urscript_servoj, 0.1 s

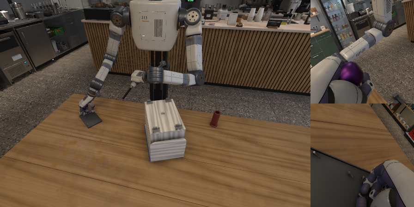R joints -14 26 -4 101 -9 -62 69, 428 -392 -2, 8 4 -100, 66 -75 2, 0, tips 18 36 106, 18 58 108, 6 43 74, -10 40 66, -21 39 60. L joints 26 12 -37 102 88 -95 -42, 329 -43 232, -44 -22 -87, 25 90 -36, 0, tips 37 -65 102, 20 -35 72, 5 -34 70, -9 -32 64, -21 -31 61. Torso joints 799. Base. Camera 1103 223 712, -77 -16 -62, -21 98 0
servoj([-0.2381, 0.4548, -0.0768, 1.7639, -0.1546, -1.0864, 1.2062]) # right
rq_move(255) # right
set_thumb([0.018, 0.036, 0.106]) # right
set_index([0.018, 0.058, 0.108]) # right
set_middle([0.006, 0.043, 0.074]) # right
set_ring([-0.010, 0.040, 0.066]) # right
set_little([-0.021, 0.039, 0.060]) # right
servoj([0.4473, 0.2178, -0.6487, 1.7876, 1.5335, -1.6529, -0.7313]) # left
rq_move(255) # left
set_thumb([0.037, -0.065, 0.102]) # left
set_index([0.020, -0.035, 0.072]) # left
set_middle([0.005, -0.034, 0.070]) # left
set_ring([-0.009, -0.032, 0.064]) # left
set_little([-0.021, -0.031, 0.061]) # left
set_torso([0.799])
set_base([0.000, 0.000, 0.0000])

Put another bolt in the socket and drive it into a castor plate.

servoj([-0.2399, 0.4533, -0.0781, 1.7607, -0.1571, -1.0833, 1.2078]) # right
set_thumb([0.019, 0.042, 0.103]) # right
set_index([0.019, 0.052, 0.105]) # right
set_middle([0.006, 0.043, 0.071]) # right
set_ring([-0.010, 0.040, 0.063]) # right
set_little([-0.021, 0.039, 0.057]) # right
servoj([0.4486, 0.2186, -0.6488, 1.7926, 1.5315, -1.6524, -0.7300]) # left
set_thumb([0.034, -0.070, 0.098]) # left
set_index([0.021, -0.042, 0.054]) # left
set_middle([0.007, -0.045, 0.056]) # left
set_ring([-0.011, -0.042, 0.055]) # left
set_little([-0.021, -0.040, 0.049]) # left
set_base([0.000, 0.000, -0.0003])
